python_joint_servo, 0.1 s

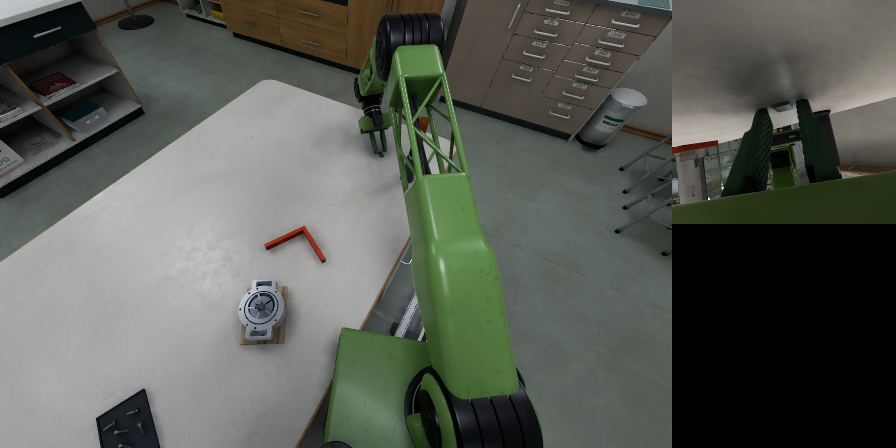R joints -15 65 69 -9 97 -8, 858 183 8, -71 -34 -62, 44 -90 -1, 26. Torso joints 574. Base. Head 10 55. Camera 11 207 724, 57 10 -82, 17 -98 0
arm.servo_j([-0.270, 1.131, 1.211, -0.150, 1.700, -0.141])
arm.gripper.move(0.026)
torso.move(0.574)
base.move(0.000, 0.000, 0.000)
head.move(0.174, 0.959)

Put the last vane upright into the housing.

arm.servo_j([-0.270, 1.131, 1.215, -0.150, 1.697, -0.140])
arm.gripper.move(0.016)
